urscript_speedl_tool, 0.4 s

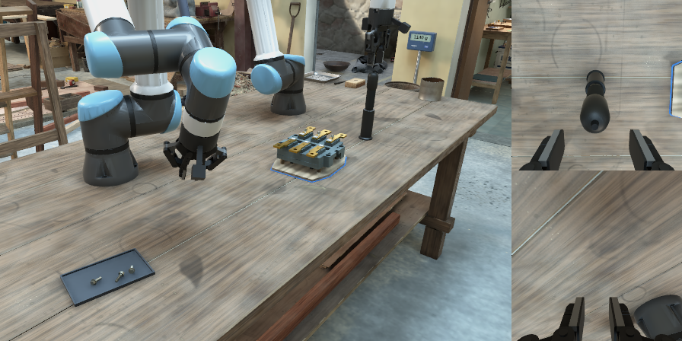R -138 386 830, -25 87 43, -96 -18 -20, 22. L 389 242 1391, 0 100 0, -65 0 -76, 56. Camera 520, 0 42 91, 100 -1 0

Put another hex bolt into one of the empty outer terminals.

speedl(in_tool([0.169, 0.151, -0.028, 0.29, -0.46, 0.25]), a=5) # right
rq_move(190) # right
speedl(in_tool([0.000, 0.000, 0.000, 0.00, 0.00, 0.00]), a=5) # left
rq_move(86) # left
